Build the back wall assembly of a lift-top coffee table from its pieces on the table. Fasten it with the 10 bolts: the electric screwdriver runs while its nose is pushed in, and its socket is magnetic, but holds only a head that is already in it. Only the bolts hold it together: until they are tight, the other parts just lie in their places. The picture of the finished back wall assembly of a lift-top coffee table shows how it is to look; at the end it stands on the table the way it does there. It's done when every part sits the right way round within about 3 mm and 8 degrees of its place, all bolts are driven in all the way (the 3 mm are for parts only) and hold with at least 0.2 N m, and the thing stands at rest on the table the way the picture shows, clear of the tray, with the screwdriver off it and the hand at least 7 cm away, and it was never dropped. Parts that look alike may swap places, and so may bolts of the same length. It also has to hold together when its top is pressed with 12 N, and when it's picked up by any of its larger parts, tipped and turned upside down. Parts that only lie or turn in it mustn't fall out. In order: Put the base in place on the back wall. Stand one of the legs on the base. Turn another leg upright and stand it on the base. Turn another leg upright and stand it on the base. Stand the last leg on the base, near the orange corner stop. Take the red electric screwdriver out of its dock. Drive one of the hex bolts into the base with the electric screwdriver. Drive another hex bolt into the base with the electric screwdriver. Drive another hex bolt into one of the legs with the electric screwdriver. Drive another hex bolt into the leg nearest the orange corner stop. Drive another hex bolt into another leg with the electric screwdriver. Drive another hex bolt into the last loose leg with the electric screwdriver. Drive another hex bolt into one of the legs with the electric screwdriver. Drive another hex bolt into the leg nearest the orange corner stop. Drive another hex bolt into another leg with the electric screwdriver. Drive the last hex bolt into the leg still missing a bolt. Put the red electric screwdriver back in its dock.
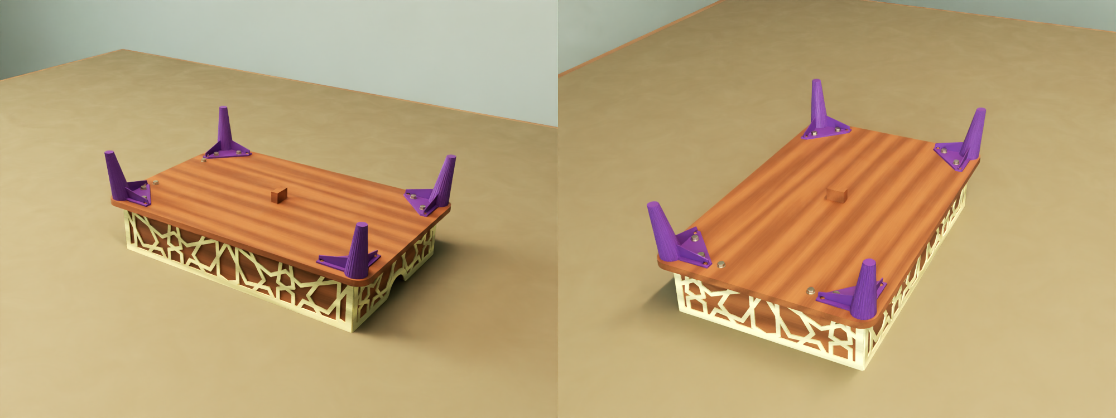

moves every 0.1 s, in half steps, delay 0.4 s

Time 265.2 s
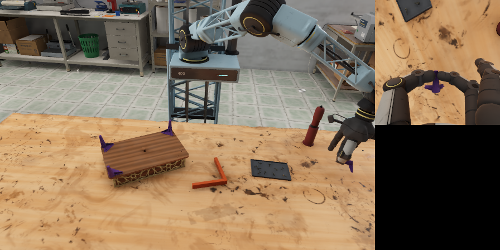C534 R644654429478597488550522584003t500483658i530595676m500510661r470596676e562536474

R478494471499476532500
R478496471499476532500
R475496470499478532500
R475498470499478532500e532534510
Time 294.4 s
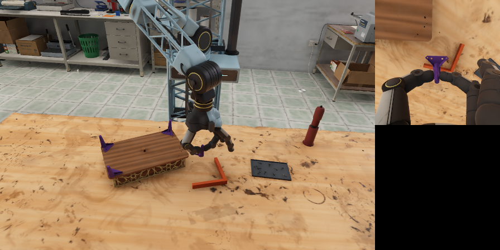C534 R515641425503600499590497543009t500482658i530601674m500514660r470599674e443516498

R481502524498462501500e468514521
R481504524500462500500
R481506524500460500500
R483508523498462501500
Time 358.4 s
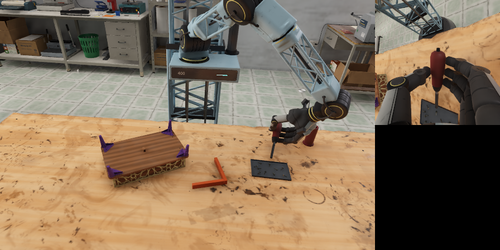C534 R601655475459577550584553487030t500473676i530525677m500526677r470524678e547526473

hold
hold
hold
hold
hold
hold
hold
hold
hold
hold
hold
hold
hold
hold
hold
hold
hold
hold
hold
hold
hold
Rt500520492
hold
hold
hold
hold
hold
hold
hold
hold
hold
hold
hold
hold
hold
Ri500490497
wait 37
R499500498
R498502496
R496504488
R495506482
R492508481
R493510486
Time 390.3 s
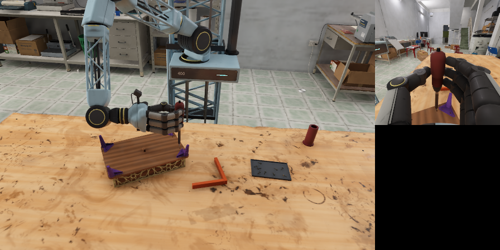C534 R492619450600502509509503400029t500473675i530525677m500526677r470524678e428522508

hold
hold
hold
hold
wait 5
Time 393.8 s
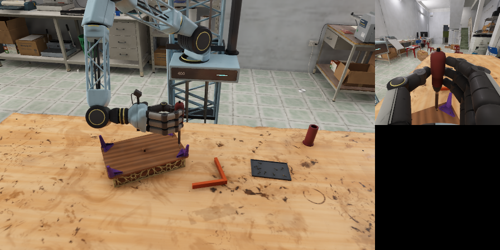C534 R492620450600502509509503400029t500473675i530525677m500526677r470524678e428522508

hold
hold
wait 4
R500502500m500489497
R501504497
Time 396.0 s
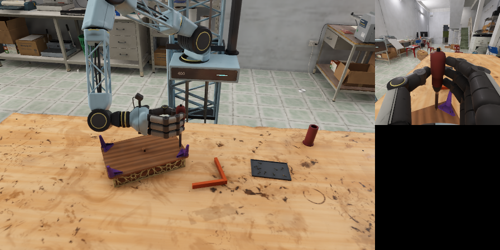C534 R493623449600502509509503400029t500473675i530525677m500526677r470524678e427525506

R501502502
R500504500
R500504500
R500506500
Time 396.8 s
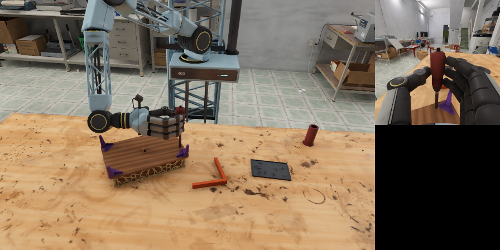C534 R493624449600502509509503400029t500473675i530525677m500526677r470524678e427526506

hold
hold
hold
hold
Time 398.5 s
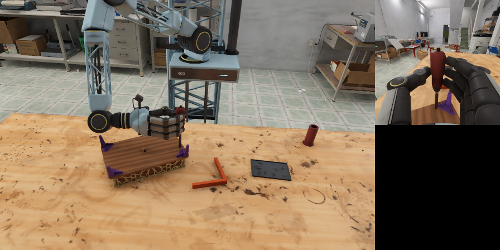C534 R493624449600502509509503400029t500473675i530525677m500526677r470523678e427526506

R501504502
hold
hold
R498504501
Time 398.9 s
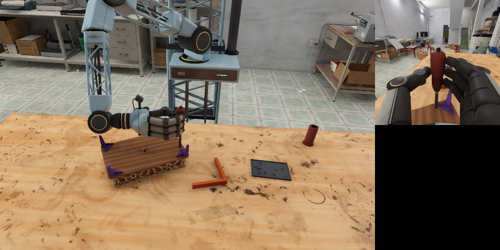C534 R493624449600501509509503400029t500473675i530526677m500526677r470523678e427526506

hold
hold
R498504501
hold
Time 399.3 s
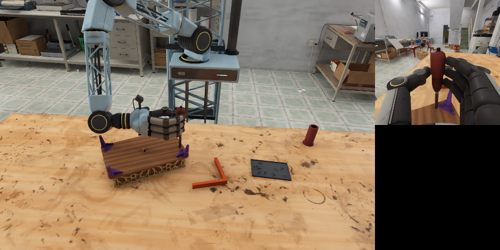C534 R493625449600502509509503400029t500473675i530526677m500526677r470524678e427526506

R499504498
hold
hold
R500504500
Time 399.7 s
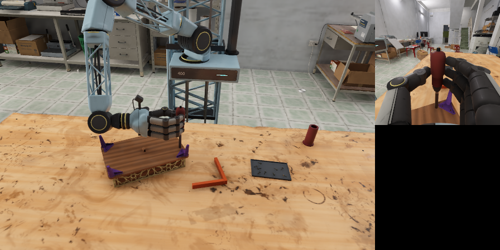C534 R493625449600502509509503400029t500473675i530525677m500526677r470524678e427526506

hold
R501506502
hold
hold
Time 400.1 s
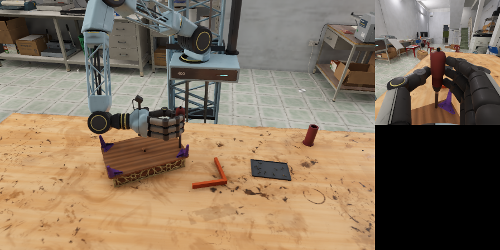C534 R493625449600501509509503400029t500473675i530525677m500526677r470524678e426527506

hold
R500504500
R500506500
hold
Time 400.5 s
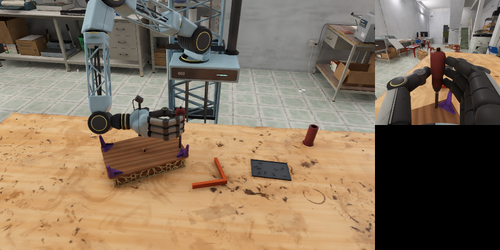C534 R493625449600501509509503400029t500473675i530525677m500526677r470524678e426527505

hold
hold
hold
hold
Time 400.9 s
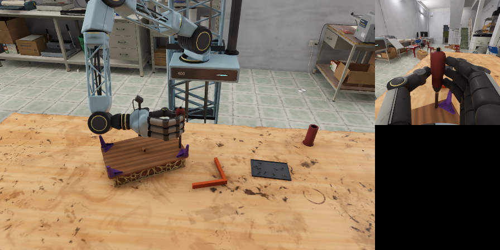C534 R493625449600501509509503400029t500473675i530525677m500526677r470524678e426527505

hold
R500506500
hold
hold
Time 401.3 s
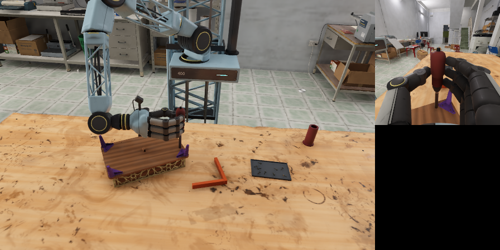C534 R493625449600501509509503400029t500473675i530525677m500526677r470524678e426527505

hold
hold
hold
hold
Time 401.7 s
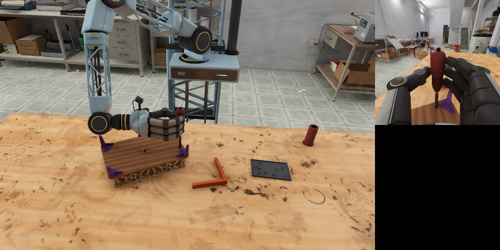C534 R493626449600501509509503400029t500473675i530525677m500526677r470524678e426527505

hold
R500506500
Rm500487496r500489496
Rt500516495i500486496r500487495
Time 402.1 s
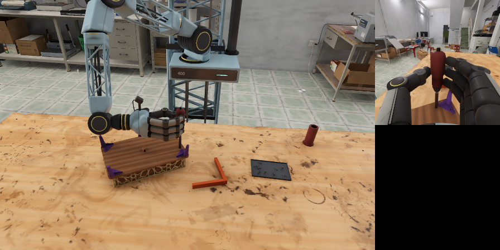C534 R493626449600501509509503400029t500473675i530525677m500526677r470524678e426527505

R500504500m500485495
Rm500487496
Rt500518493i500489496m500488496r500489496
hold
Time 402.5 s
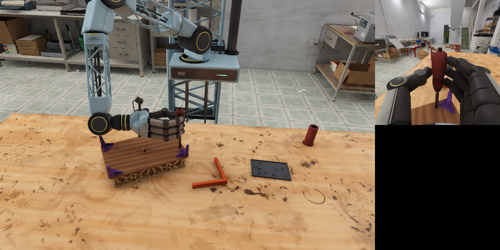C534 R493626449600501510510503401029t500475674i530527678m500527678r470525678e426528505

R500506500
hold
Ri500489497
hold
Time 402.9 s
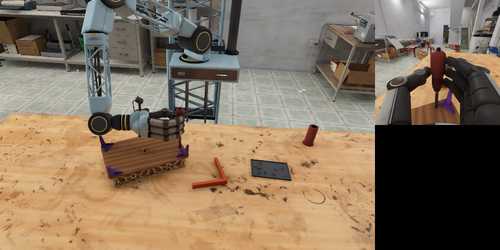C534 R493626449600501509509503400029t500474675i530526678m500526678r470524678e426528505

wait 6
R500500500
R501498497504500500500
R500498491512500501500
R501502484518500500500
R500502478523500501500
R499504471528500501500
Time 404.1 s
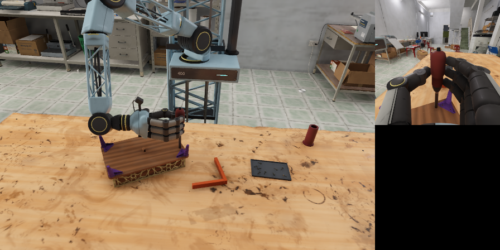C534 R493626449600501509509503400029t500473675i530526678m500526678r470524677e426528505

R500506466530502500500
R501510468531502499500
R499510469530500500500
R500510470528500501500
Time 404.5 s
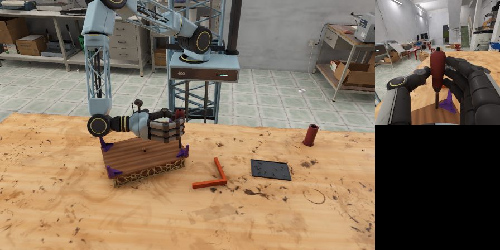C534 R493626446600500509509513401029t500474675i530525678m500526678r470524678e428528503

R501510477523500501500
R501508484518502500500
R501506488
R499502494
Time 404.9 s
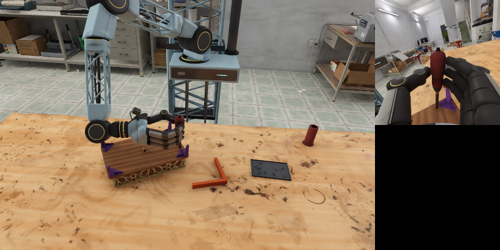C534 R493627440600499509509533406029t500473675i530525678m500526678r470524677e430532498

R501496497
R500492496r500490497
R499486494
R500482491
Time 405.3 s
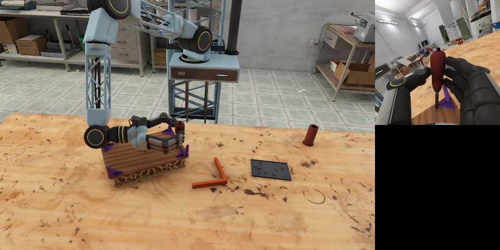C534 R493628435600497508509544411029t500473675i530525678m500526678r470524677e432534495

R500478491
R501480493
R500488496t500518494i500489496
hold
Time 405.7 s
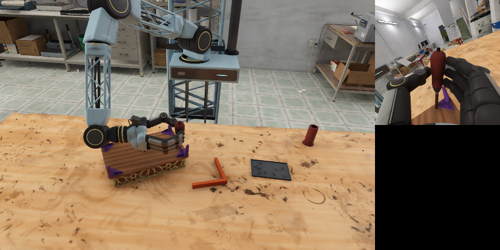C534 R493627434600497508508544411029t500473675i530525678m500526678r470524677e432534495

hold
hold
hold
hold
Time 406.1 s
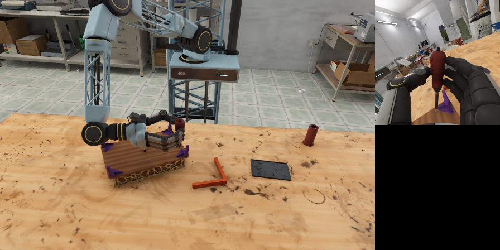C534 R493623433600498508508544411029t500473675i530525678m500526678r470524677e433532495

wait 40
Ri500488496
hold
hold
hold
hold
hold
hold
hold
hold
hold
hold
hold
hold
hold
hold
hold
hold
hold
hold
hold
hold
hold
hold
hold
hold
hold
hold
hold
hold
hold
Rr500491497
hold
hold
Rm500488496
hold
hold
hold
hold
hold
hold
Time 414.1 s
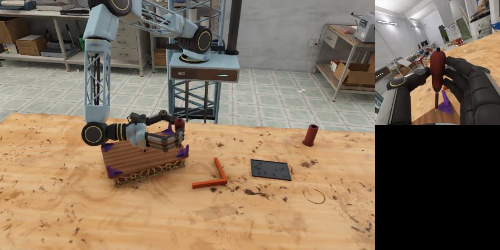C534 R493624433600497508508544411029t500473675i530525677m500526677r470524677e433532495

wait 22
Rr500491498
hold
hold
hold
hold
hold
hold
hold
hold
hold
R502492499
R502484499
R508470494504498503500
R519458485510494506500
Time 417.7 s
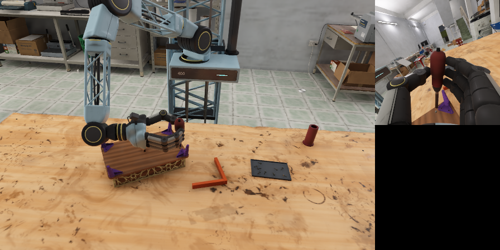C534 R493624433600497508508544411029t500473675i530525677m500526677r470524678e433532495

R542454469522488516500
R568462453535482527500
R587478446544478536500e608464443
R597494447546478541500r500490497
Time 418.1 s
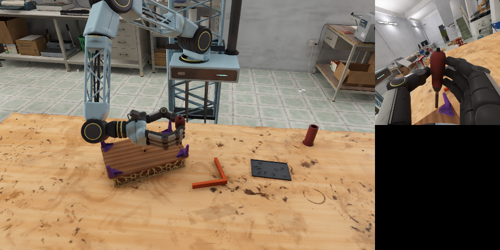C534 R494620432600498509509546412029t500473675i530525677m500526677r470524678e434530496

R598510453545480547500
R597522461544482549500
R595530466540484551500
R592538472538486555500
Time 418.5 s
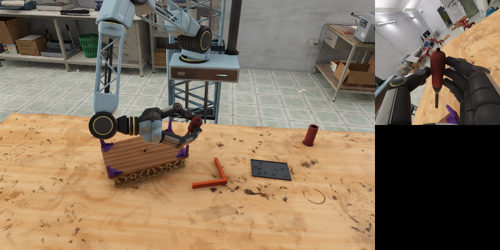C534 R508614423596514523508568427029t500473675i530525677m500526677r470524678e449522489

R585544478532490558500
R580548481529492559500
R570552483525492561500
R562554485521494566500
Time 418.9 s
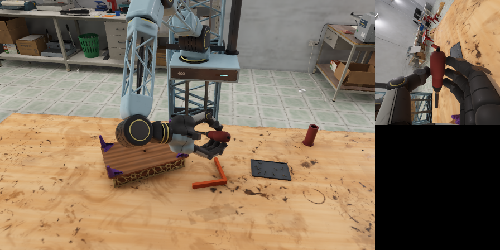C534 R527619415583535543488587451029t500473675i530525677m500526677r470524678e473521477

R556554486515496567500
R550548487508498568500
R542546485504500568500
R535542481498502569500
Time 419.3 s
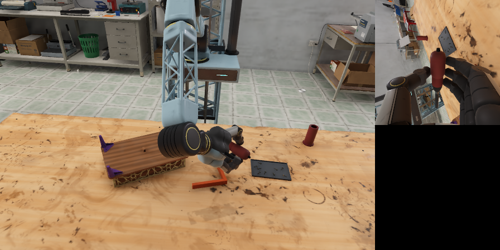C534 R542630412560556557454583468029t500473675i530525677m500526677r470524678e496525468

R532534479491504568500
R529526478483504567500
R529516474478504566500
R531506468472506562500
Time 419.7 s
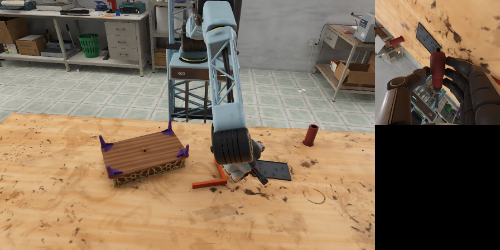C534 R551640409529573562421555473029t500473675i530525677m500526677r470524678e520530465

R532496465463506558500
R534486466456506555500
R542478469451506548500
R550474471445506542500
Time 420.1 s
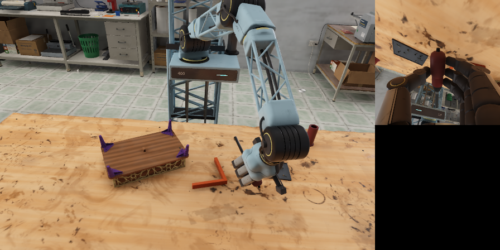C534 R557646403494585552404510473029t500473675i530525677m500526677r470524678e543533468

R555470476442504535500
R558468481440504527500
R560472489440502518500
R557480497442500510500
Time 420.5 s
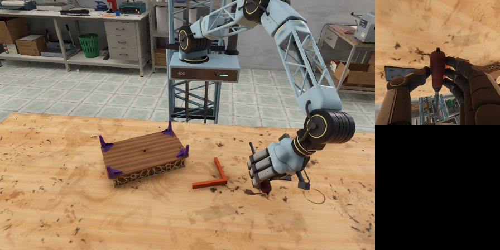C534 R564643396465590526407469482029t500473675i530525677m500525677r470524678e565531478

R556490503444498505500
R554510508445498499500
R552532513447496494500
R540548513460496492500e567528567
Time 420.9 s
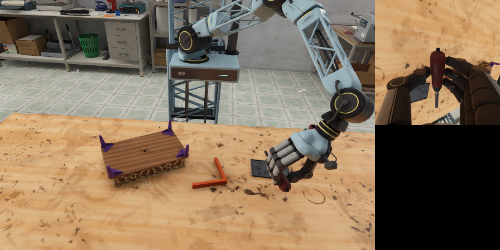C534 R577638392450586490413450503029t500473675i530525677m500525677r470524678e585525496

R523556506
R506554499493498499500
R501542497
R499520503i500489497
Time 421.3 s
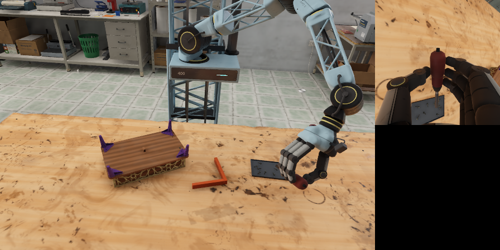C534 R588641392453578459412457519029t500473675i530525677m500525677r470524678e601524515

hold
hold
hold
hold
